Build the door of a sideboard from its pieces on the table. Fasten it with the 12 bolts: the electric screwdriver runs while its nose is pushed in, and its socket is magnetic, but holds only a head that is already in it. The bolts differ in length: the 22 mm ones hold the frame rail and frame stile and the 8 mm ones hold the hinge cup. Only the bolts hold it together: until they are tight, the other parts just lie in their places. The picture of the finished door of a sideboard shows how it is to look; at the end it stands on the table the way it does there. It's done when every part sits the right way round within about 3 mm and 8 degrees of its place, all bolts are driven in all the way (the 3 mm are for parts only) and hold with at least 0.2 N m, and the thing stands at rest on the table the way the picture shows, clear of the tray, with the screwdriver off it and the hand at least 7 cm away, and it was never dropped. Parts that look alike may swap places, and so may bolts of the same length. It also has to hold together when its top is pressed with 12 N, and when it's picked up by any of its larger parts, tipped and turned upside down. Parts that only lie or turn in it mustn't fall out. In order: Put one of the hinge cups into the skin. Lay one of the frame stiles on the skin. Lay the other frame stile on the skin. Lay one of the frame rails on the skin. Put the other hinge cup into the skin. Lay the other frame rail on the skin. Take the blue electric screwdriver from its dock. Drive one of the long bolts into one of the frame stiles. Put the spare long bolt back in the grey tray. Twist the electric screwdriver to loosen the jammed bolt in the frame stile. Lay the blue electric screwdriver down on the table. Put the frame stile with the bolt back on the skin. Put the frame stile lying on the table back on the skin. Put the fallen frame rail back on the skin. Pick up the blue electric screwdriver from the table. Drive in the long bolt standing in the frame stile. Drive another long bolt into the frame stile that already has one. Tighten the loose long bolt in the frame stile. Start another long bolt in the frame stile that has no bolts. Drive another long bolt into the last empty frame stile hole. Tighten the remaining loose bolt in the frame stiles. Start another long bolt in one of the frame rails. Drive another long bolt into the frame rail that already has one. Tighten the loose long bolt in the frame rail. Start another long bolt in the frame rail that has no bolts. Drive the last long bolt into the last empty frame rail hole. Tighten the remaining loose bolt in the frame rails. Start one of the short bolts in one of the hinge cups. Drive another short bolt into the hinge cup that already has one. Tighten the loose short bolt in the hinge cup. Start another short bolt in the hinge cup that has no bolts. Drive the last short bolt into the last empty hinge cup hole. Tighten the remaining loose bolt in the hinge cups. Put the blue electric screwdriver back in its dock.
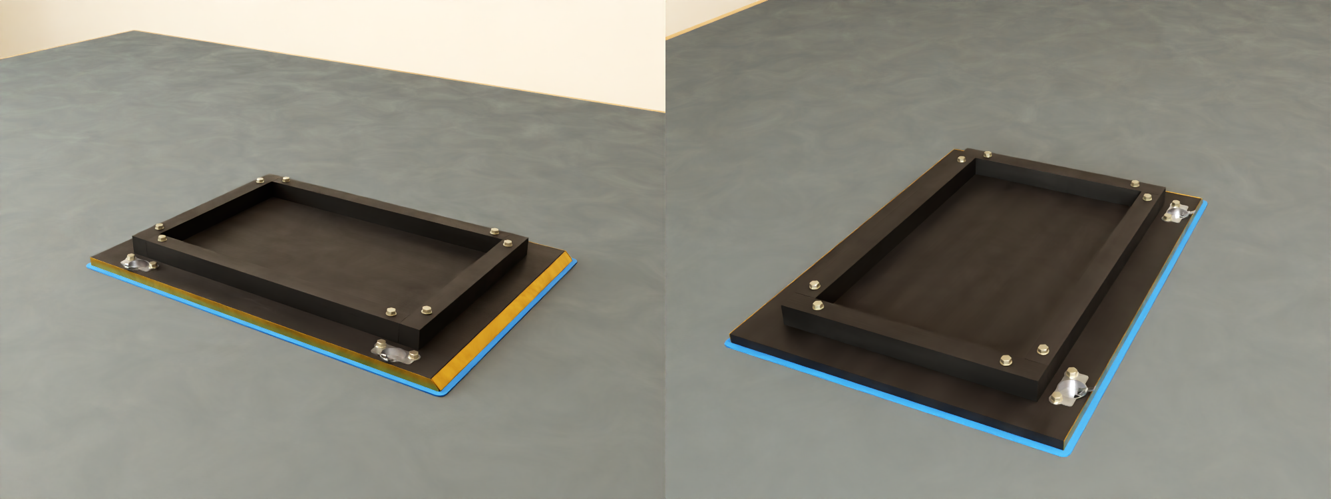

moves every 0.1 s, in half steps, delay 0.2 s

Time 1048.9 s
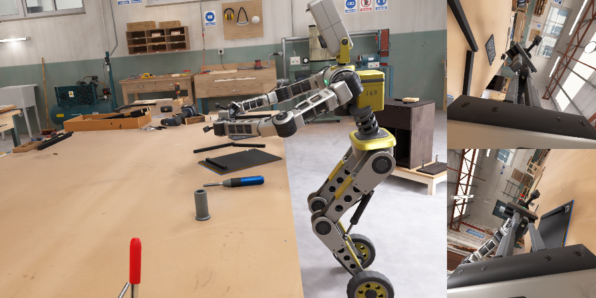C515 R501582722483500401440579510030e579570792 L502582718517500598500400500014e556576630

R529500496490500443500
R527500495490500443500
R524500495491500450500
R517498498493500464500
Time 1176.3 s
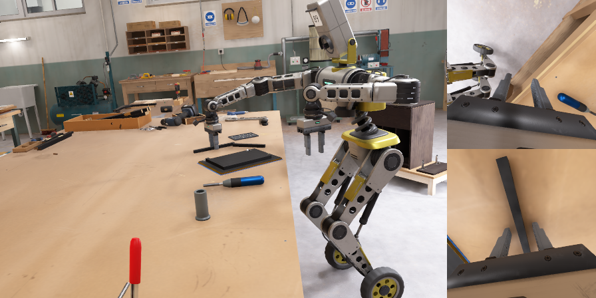C515 R481624739500600500457500590045e547553765 L576598592500600500406501467042e643545566

R500500500500500500466
hold
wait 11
R500494500 L494498505498504501503
R500486500 L483496514498510504500
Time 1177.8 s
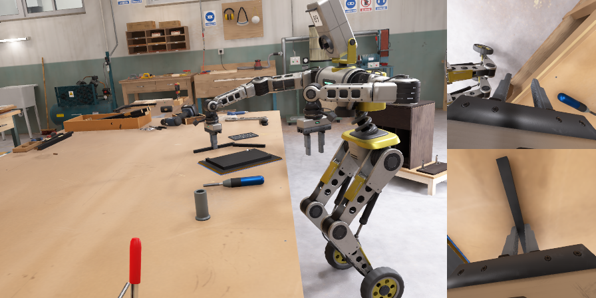C515 R481624739500600500457500590015e547553765 L576598592500600500406501467042e643545566

R500468500 L467492529498522510500
R500448500 L449488545497536515500
R506434492497500497500 L432482559497546521500
R516434478493502495500 L421476571498552525500e441480509
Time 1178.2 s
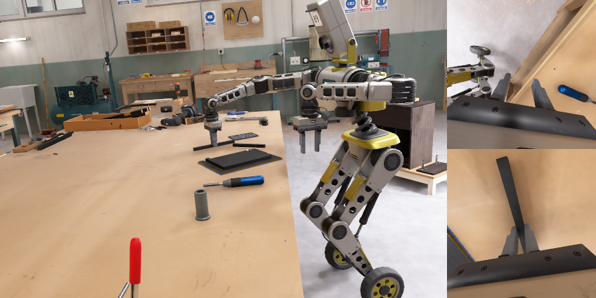C515 R481619739500600500457500590015e547551766 L571596596496600499403495478045e640544566

R530444455488504495500e505466515 L418472576502556527500
R542454432482506492500 L418472579504556526500e441484514
R551462419477508488500e504486517 L418474579507556526500
R554464413472508490500 L418474579509556526500e442486519
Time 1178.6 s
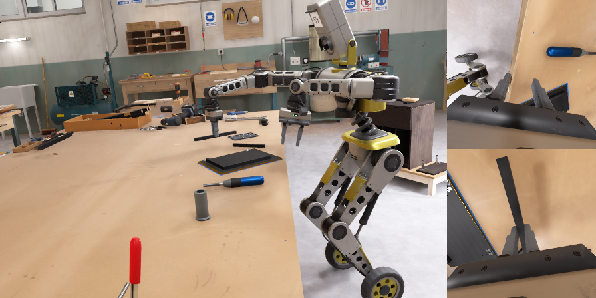C515 R486607733503600494459507591015e547544769 L555592611478598504404478516045e628541567

R557472416472508490500e506502519 L421478579512554524500
R556470409473508487500 L423476580514554522500
R555464408471508488500 L423470580517556522500
R557470411472508490500 L426474580518556521500
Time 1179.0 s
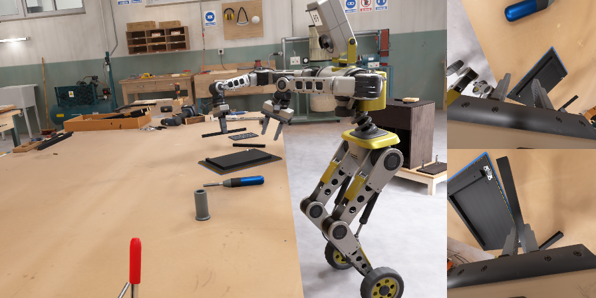C515 R496600717509597477464525590015e549542773 L540587626468593520420462546045e615539572

R557470416472510490500 L428476578521556519500
R559468415471510491500 L431476579522556516500
R557466413472508492500 L435476575522552513500
R556468412472508492500 L441476570522548510500
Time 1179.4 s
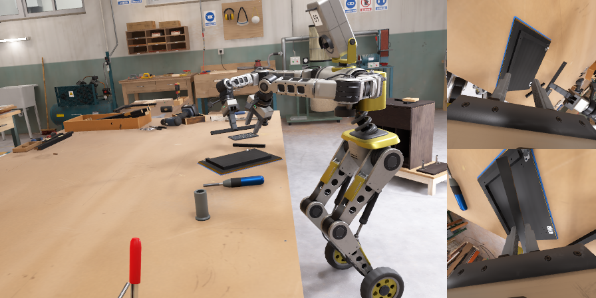C515 R509593696514588455474547584015e549543774 L522580645470582548455443569045e601541579

R554468416472508492500 L452480555518538508500
R551472427474506494500e499502498 L468488536512526505500
R541476443480506496500 L484496519505514503500
R528484462487504498500
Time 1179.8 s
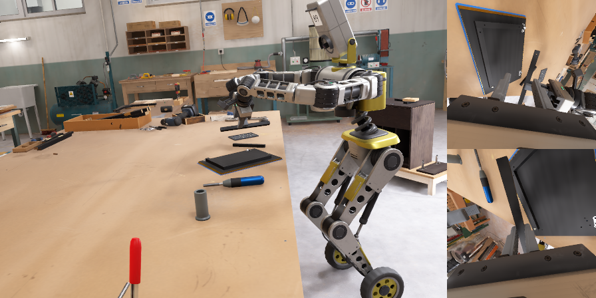C515 R521586678516577438482564575015e549545774 L510576658483572567482431570045e586546592

R514494480493502498500
hold
L500498500
hold
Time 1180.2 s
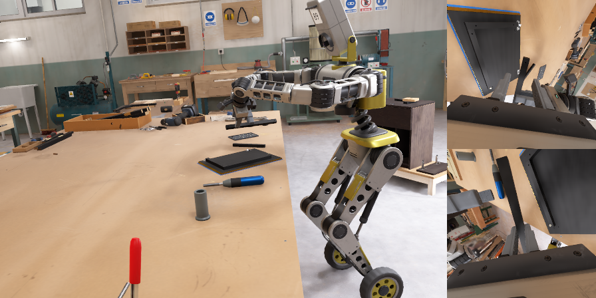C515 R526583671515571431485571569015e549544774 L509576660485571569485430570045e583546595

hold
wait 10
L502504506
L505510515
L508518522
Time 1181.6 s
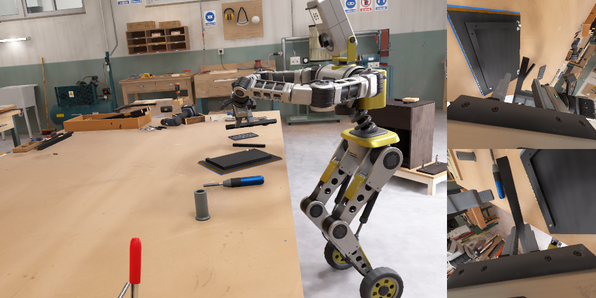C515 R526583671515571431485571569015e549545774 L509575660485571569485430570045e584546595

L508524528
L507524526
L505522524502502499500
L503518519
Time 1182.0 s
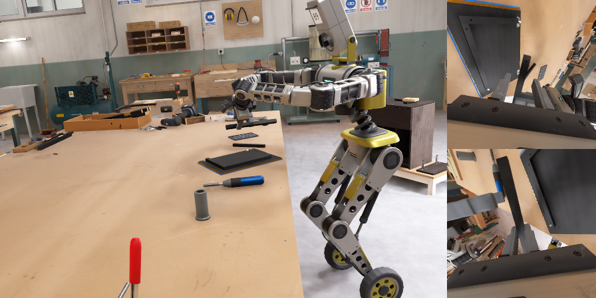C515 R526583671515571431485571569015e549545774 L511579665485571569485430570045e583548595

L502514514
L501508510
L500506506
hold
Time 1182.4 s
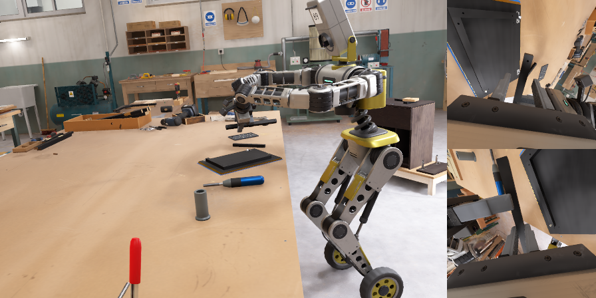C515 R526583671515571431485571569015e549545774 L511583668486571569485429569045e582550597

hold
L500500500500500500460
L500500500500500500460
L500500500500500500472
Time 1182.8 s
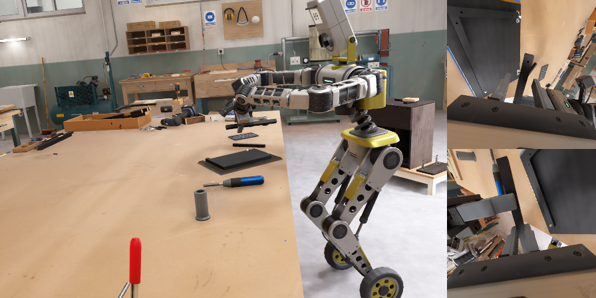C515 R526583671515571431485571569015e549545774 L511583669486571569485429569043e582550597

L500500500
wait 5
R500500500500500500531
hold
hold
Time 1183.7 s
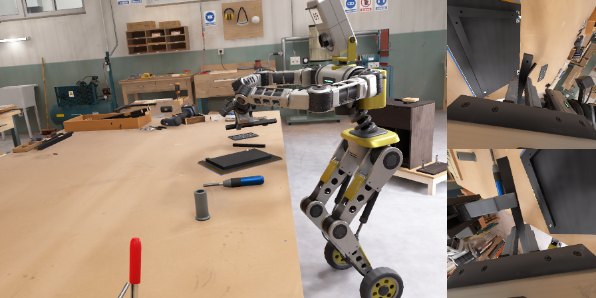C515 R526583671515571431485571569015e549545774 L511583669486571569485429569014e582550597

hold
hold
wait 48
R500494506
R498486513
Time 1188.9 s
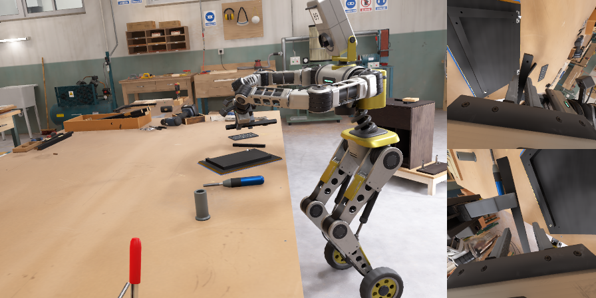C515 R526583671515571431485571569046e549545774 L511583669486571569485429569014e582550597

R495476528
R493468543503500500500
R494472563508500501500
R500486579514502501500
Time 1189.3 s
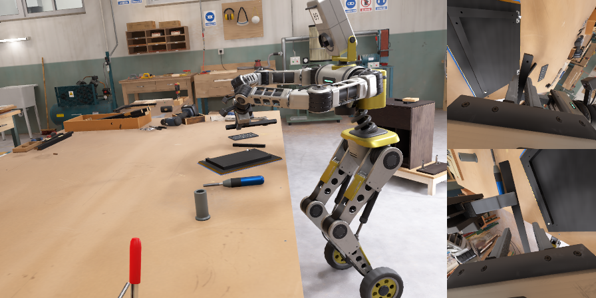C515 R526579675515571431485570569046e550544776 L511583669486571569485429569014e582550597

R509504590520502501500
R516520598524504500500
R518528601527504501500
R518530601528504502500
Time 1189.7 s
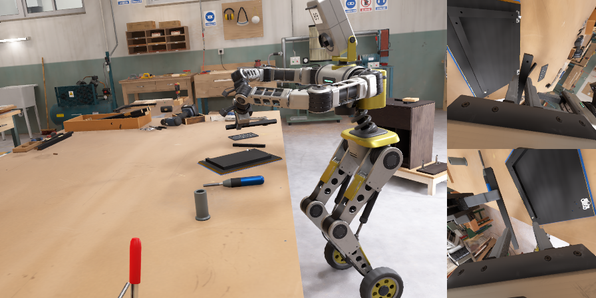C515 R526578692513578439485562577046e555540786 L511583669486571569485429569014e582550597

R518530601530504504500
R518530601528504502500
R517530602528506502500e544494544
R514528604528506505500
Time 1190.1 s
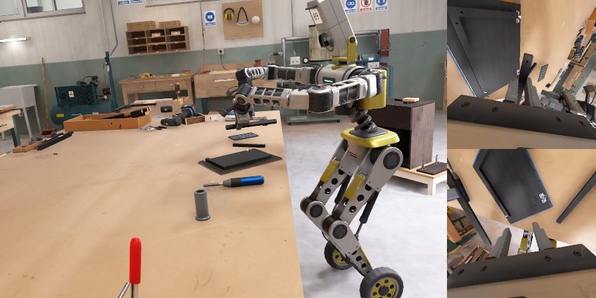C515 R530583711510588454487547587046e563539797 L511583669486571569485429569014e582550597

R515526603528504505500
R517524602527504503500
R518526603528506502500
R518526603528506505500
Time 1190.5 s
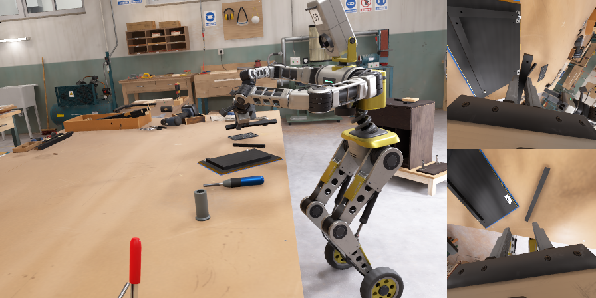C515 R533590736505596474490526596046e572539806 L511583669486571569485429569014e582550597

R514524596525504505500
R514522586524504503500
R511518565518504503500
R506512540513502502500
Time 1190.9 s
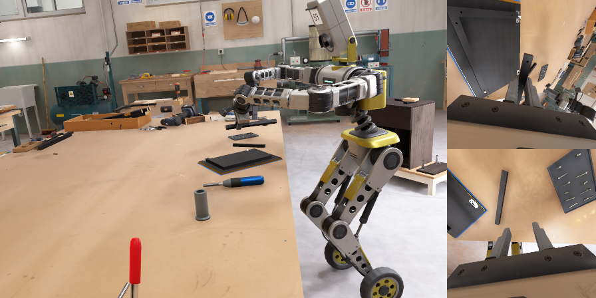C515 R537595757501600492493508599046e583542814 L511583669486571569485429569014e582550597

R503506519
hold
R501500502
hold
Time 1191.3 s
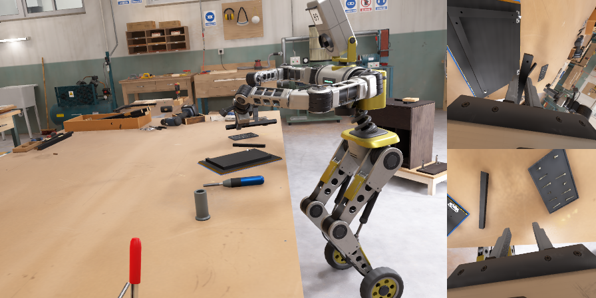C515 R538597764500600500495500600046e588543816 L511583669486571569485429569014e582550597

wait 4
B500500498
R502500506500502500500 L498500510500502500500 B500500487
R514500522500506500500 L495500528500506500500 B500500471
R526500539500512500500 L494500551500510500500 B500500457
R530500540500512500500 L495498555498510501500 B500500453
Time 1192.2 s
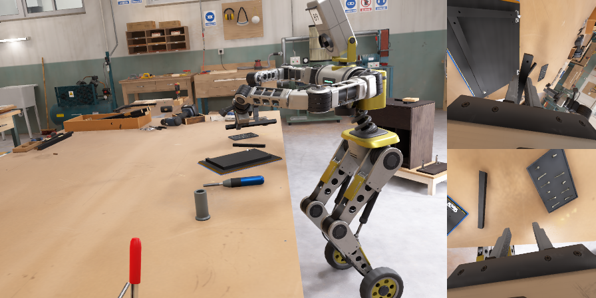C515 R539597766500600500496500600046e590543817 L511583671487571570486429569014e581550598

R520500523 L498498534498506501500 B500500462
R497500497500498500500 L500500494500498500500 B500500480
R475500471500492500500 L499500456502492499500
R466498461500490500500 L498500443502490499500
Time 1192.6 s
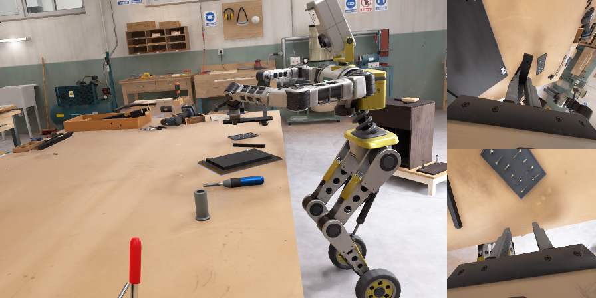C515 R554597785500600500515500599046e614545825 L509583697500571570500430571014e565550615

R474500470500492500500e458484489 L500500457500492500500
R487500488 L501500480
R495500497500498500500 L502500493500498500500
hold
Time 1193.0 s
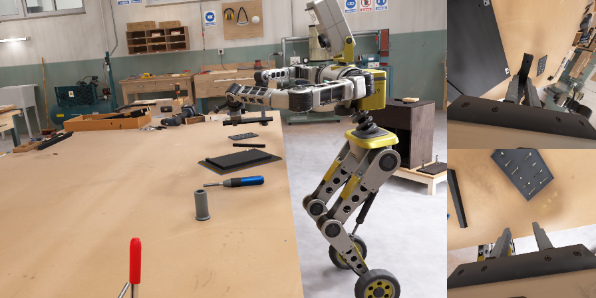C515 R549597779500600500510500599046e607543823 L508583689497571570496430571014e568550608

hold
hold
hold
hold
hold
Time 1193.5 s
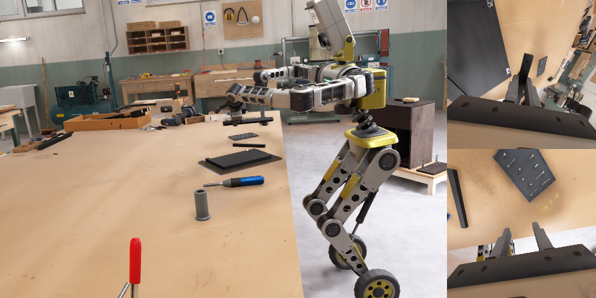C515 R549597779500600500510500600046e606542823 L509583688496571570495430571014e568550607

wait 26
L500502500500502500500
L503504500497510500500
L507508502494520500500
L512514505489538502500
L517522507484554503500
L519528507483564504500
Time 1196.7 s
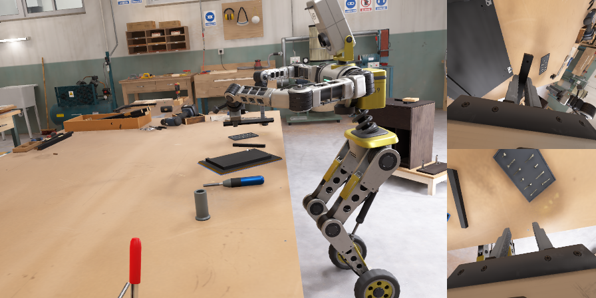C515 R549597779500600500510500600046e606542823 L509584688501572569501431572014e567550609

L519530507481568506500
L518530506479572510500
L515528505482572513500
L513528502485572516500
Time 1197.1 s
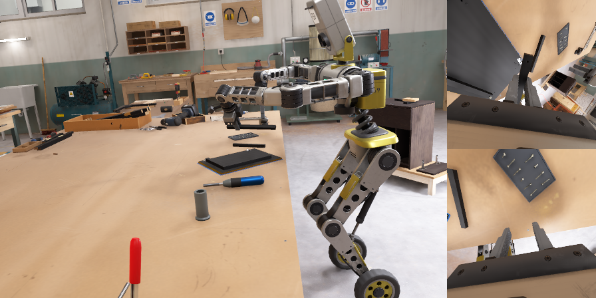C515 R549597779500600500510500600046e606542823 L513590690527580554535440572014e562549626

L511528501486572517500
L510528502487574519500
L508528503490574519500
L507528505494572521500
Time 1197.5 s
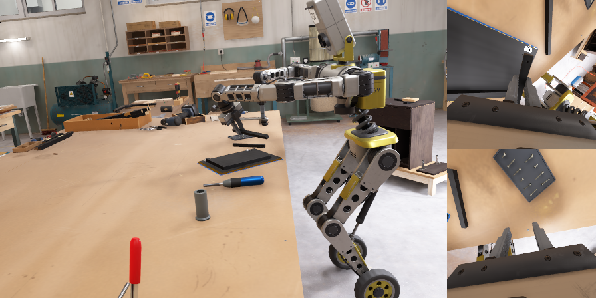C515 R549597779500600500510500600046e606542823 L515595690538588529570452553014e560546647

L507528505497572521500
L504528505500572521500
L502526509503572521500
L502526511506572519500
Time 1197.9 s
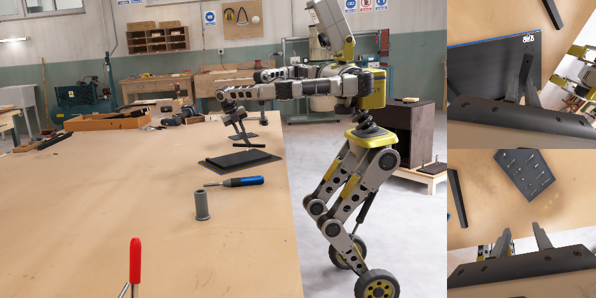C515 R549597779500600500510500600046e606542823 L517602691532595501595468504014e561546653

L503524513509572519500
L505526515510572518500
L505526515513570515500
L505524515513564512500
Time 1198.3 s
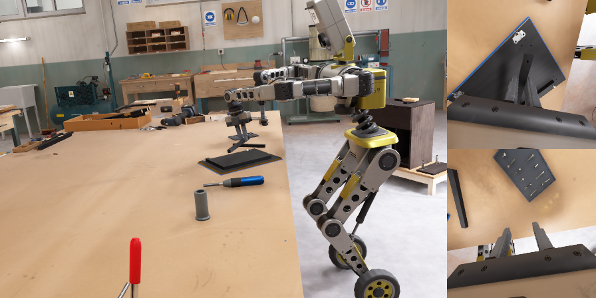C515 R549597779500600500510500600046e606542823 L518607693515598492586483453014e560547647

L505522512512554511500
L502514509509538508500
L501508504505522503500
L501502504
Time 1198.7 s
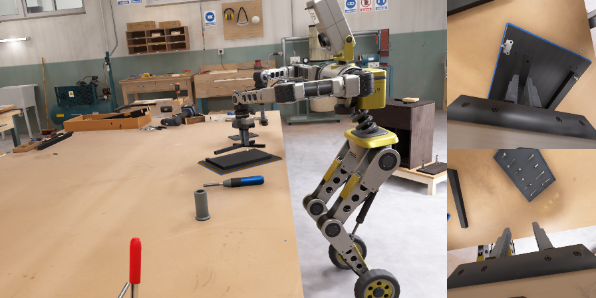C515 R549597779500600500510500600046e606542823 L519613696502600497556496417014e560548640

L501502502500502500500
hold
hold
hold
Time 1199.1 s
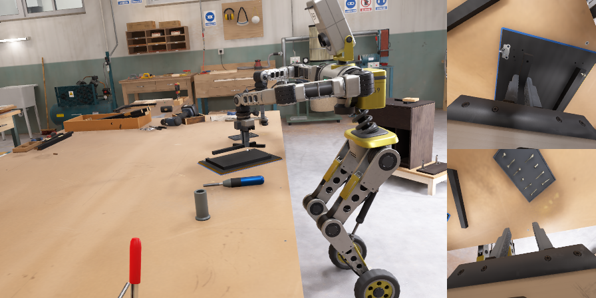C515 R549597779500600500510500600046e606542823 L519614697500600499547499412014e560549639

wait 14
L495500504
L491502511
L486504517
L481506524501498502500
L483508520
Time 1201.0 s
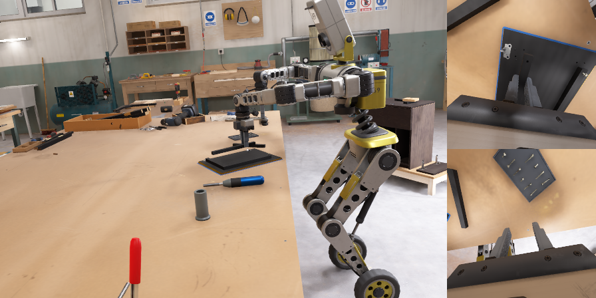C515 R549597779500600500510500600046e606542823 L518614698500600499548499412014e560549641

L489512512
L494516505
L497520503
L501518502
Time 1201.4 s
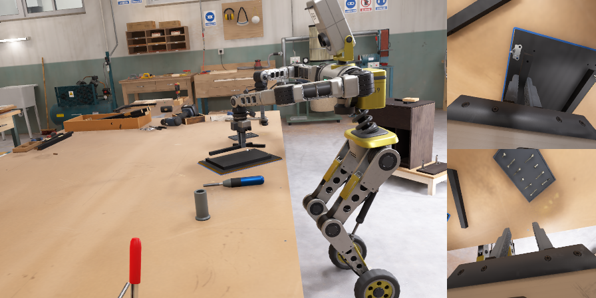C515 R549597779500600500510500600046e606542823 L515616702500600500548500412014e561551647

L502516499
L499512498
L496510498
L497506500
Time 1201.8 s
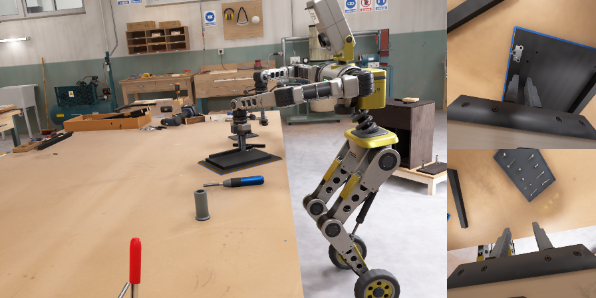C515 R549597779500600500510500600046e606542823 L515620702500600500548500412014e561553648

L499506498
L499508498
L500508500
L500506500502500499500
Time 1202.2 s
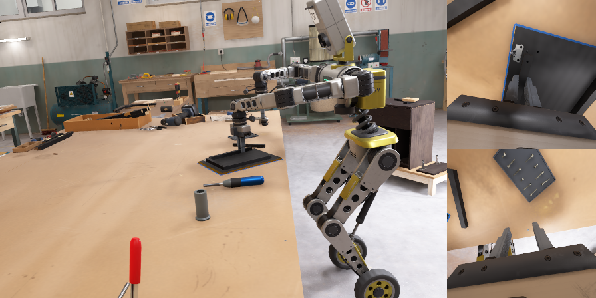C515 R549597779500600500510500600046e606542823 L515621702500600500548500412014e561554648

L503504500
hold
hold
hold
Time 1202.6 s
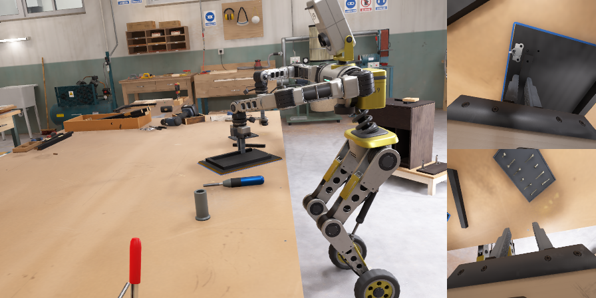C515 R549597779500600500510500600046e606542823 L514622702500600500548500412014e561554648

hold
hold
L501502502
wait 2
L501502502502500499520
hold
L501500502
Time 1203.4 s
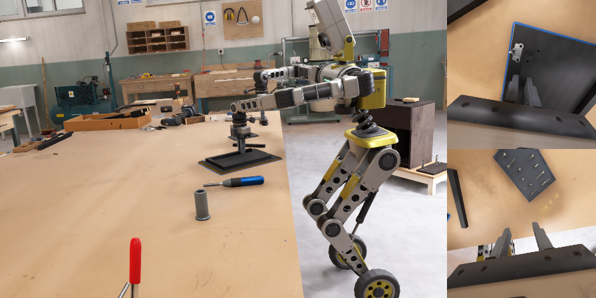C515 R549597779500600500510500600046e606542823 L514622702499600500548500412014e561554648

L500496500
hold
hold
hold
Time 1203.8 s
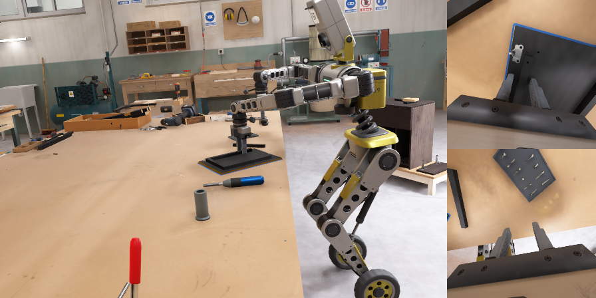C515 R549597779500600500510500600046e606542823 L515622702500600500548500412034e561554648

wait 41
R499502498 L500498500
R489504491496502501500 L499490498
R479510479490506504500 L500480497
R466518464481512509500 L499462498
R452526451472518511500 L498448501
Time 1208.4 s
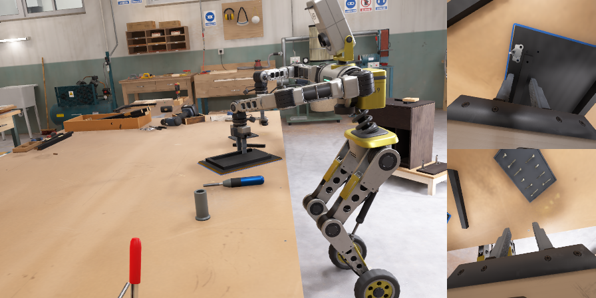C515 R548597778500600499510501599046e605542823 L515622702500600500548500412034e561554648

R442530439465520512500 L498440501
R434530430461522513500 L501446502
R431530427461522513500 L500462500
R433530429459522511500 L500478500
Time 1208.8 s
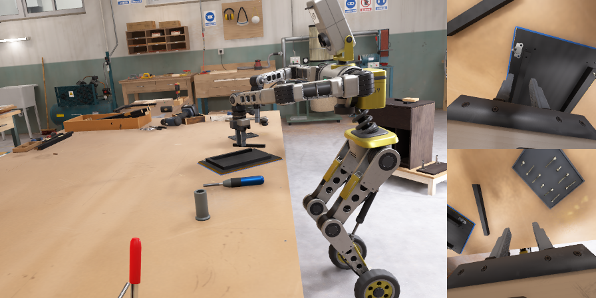C515 R539602768492598481520520596046e601543821 L514612702500600501548501412034e560549646

R439526436463520509500
R449520447470516508500
R464512465478510506500
R477506480487506503500
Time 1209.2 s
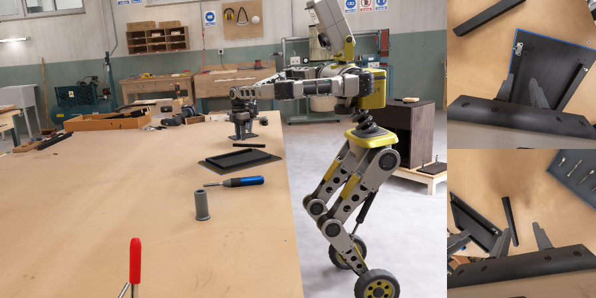C515 R526608755482589459531545584046e593547818 L514606702500600500548500412034e560546646

R489502494494504502500
R497500497
R500500500498500501500
hold
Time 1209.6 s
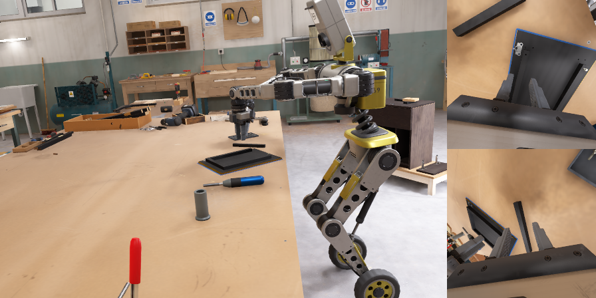C515 R519611748476582449535557575046e590549817 L514606702500600500548500412034e560546646

hold
hold
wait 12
R502502496506500498500
R506506489515500493500e478488487
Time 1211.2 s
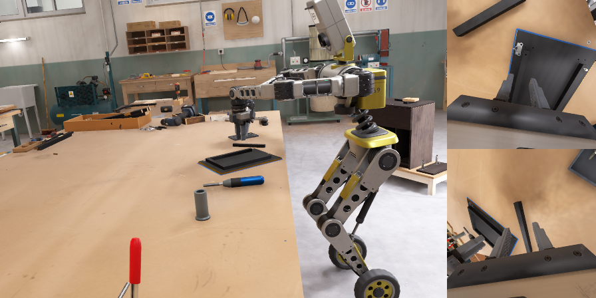C515 R519611748476582448535557574046e591549817 L514606702500600500548500412034e560546646

R512514477526500488500
R517522464543500479500
R517526459553500475500e409476428
R516524457556500476500 Le500504500
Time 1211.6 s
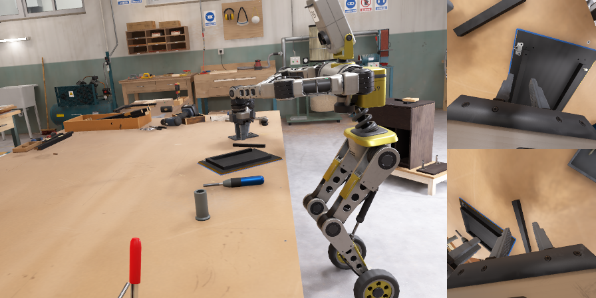C515 R521612746480588457537548580046e586547814 L514606702500600501548501412034e560545646

R514524464547500478500e418482412
R512528477532500485500 L500502500
R505522488518500493500
R506528498
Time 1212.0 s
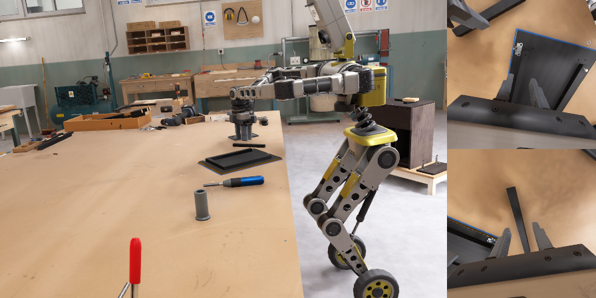C515 R524618737497600492542508590046e568543797 L515607702500600500548500412034e560546646

R500522500
R500516500
R500510500
hold
